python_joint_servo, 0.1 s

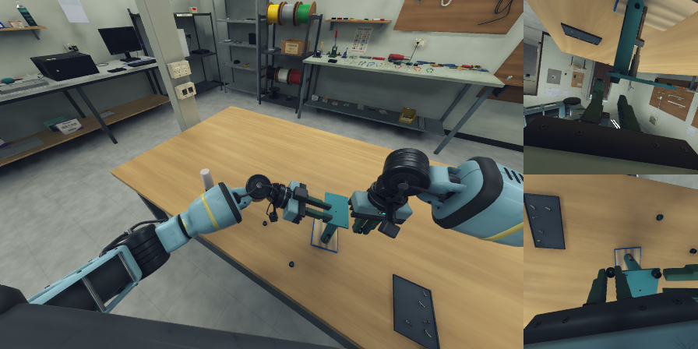R joints 97 51 -79 115 -99 93 -114, 443 -233 169, -1 1 -100, 7 100 1, 15. L joints 70 12 -60 82 -74 46 -63, 479 -144 181, -9 -96 -25, 100 -10 0, 26. Torso joints 444. Base. Camera 174 9 602, 72 8 -69, 11 -99 0
right.servo_j([1.689, 0.893, -1.375, 2.006, -1.721, 1.628, -1.985])
right.gripper.move(0.015)
left.servo_j([1.219, 0.211, -1.052, 1.432, -1.290, 0.807, -1.091])
left.gripper.move(0.026)
torso.move(0.444)
base.move(0.000, 0.000, 0.000)

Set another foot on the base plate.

right.servo_j([1.713, 0.814, -1.361, 1.834, -1.724, 1.639, -2.011])
right.gripper.move(0.000)
